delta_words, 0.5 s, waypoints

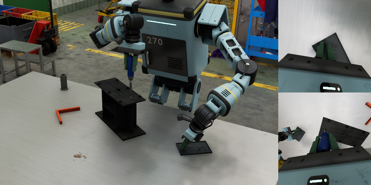R -35 615 1571, -6 99 -12, -87 0 48, 29. L 209 940 1430, -36 90 23, 53 0 85, 10. Base. Camera 966, 0 42 91, 100 -1 0

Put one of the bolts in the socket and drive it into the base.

R down 2 tipaway 0 close 29 L up 1 near 1 open 1 B500500500
